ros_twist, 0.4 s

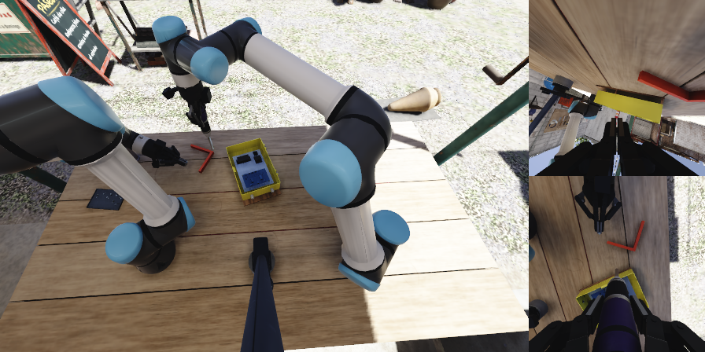R 456 187 332, 0 0 -100, 99 -16 0, 44. L 422 332 116, -27 -86 -44, 94 -14 -31, 2. Camera -94 -4 847, 50 -3 -87, -6 -100 0

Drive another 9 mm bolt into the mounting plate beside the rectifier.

right_twist: {linear: {x: 0.000, y: 0.000, z: 0.000}, angular: {x: 0.00, y: 0.00, z: 0.00}}
right_gripper: {position: 0.035}
left_twist: {linear: {x: 0.063, y: -0.201, z: 0.029}, angular: {x: -0.45, y: -0.03, z: -0.20}}
left_gripper: {position: 0.000}
